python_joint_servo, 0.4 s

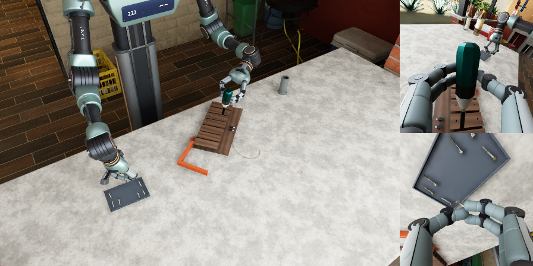R joints 29 18 58 27 -97 133, 521 -347 47, -13 22 -97, -79 -61 -3, 0, tips 0 -5 128, 12 5 129, -12 4 130. L joints -5 20 101 88 -63 29, 493 134 201, 43 -86 -28, -83 -50 24, 27, tips 0 23 145, 12 -21 147, -12 -22 146. Torso joints 781. Base. Camera 1252 -496 964, -59 39 -70, 55 84 0
right.servo_j([0.500, 0.317, 1.006, 0.474, -1.698, 2.323])
right.gripper.move(0.000)
right.move_thumb(0.000, -0.005, 0.128)
right.move_index(0.012, 0.005, 0.129)
right.move_middle(-0.012, 0.004, 0.130)
left.servo_j([-0.088, 0.341, 1.764, 1.537, -1.094, 0.513])
left.gripper.move(0.027)
left.move_thumb(0.000, 0.023, 0.145)
left.move_index(0.012, -0.021, 0.147)
left.move_middle(-0.012, -0.022, 0.146)
torso.move(0.781)
base.move(0.000, 0.000, 0.000)

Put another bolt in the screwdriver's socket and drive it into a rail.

right.servo_j([0.314, 0.329, 1.270, 0.858, -1.609, 1.971])
right.move_thumb(0.000, -0.005, 0.127)
right.move_index(0.012, 0.004, 0.129)
right.move_middle(-0.012, 0.002, 0.129)
left.servo_j([0.006, 0.252, 1.652, 1.680, -1.165, 0.402])
left.gripper.move(0.012)
left.move_thumb(0.000, -0.005, 0.133)
left.move_index(0.012, 0.002, 0.138)
left.move_middle(-0.012, -0.001, 0.139)
